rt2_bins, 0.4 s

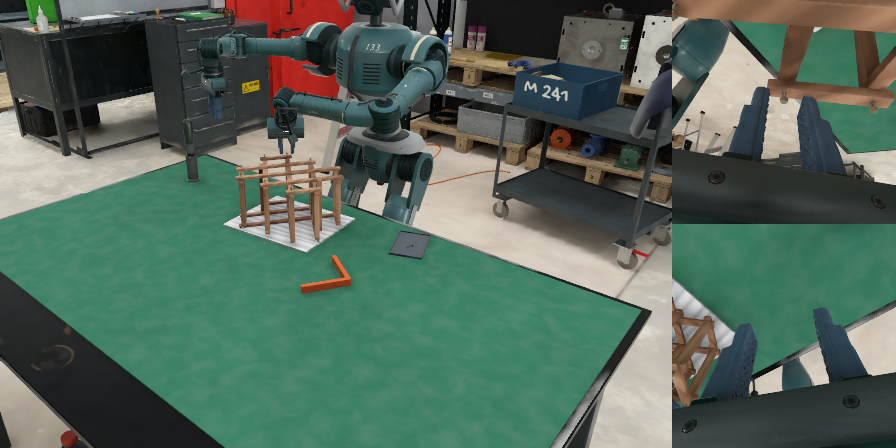R 441 -340 280, 1 0 -100, -35 -94 0, 46. L 375 -79 197, -34 -33 -88, 71 -71 -1, 24. Base. Camera 1646 1192 821, -69 -58 -44, -64 76 1

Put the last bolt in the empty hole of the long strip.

0 128 128 128 128 128 128 149 138 138 138 128 128 128 200 128 128 128
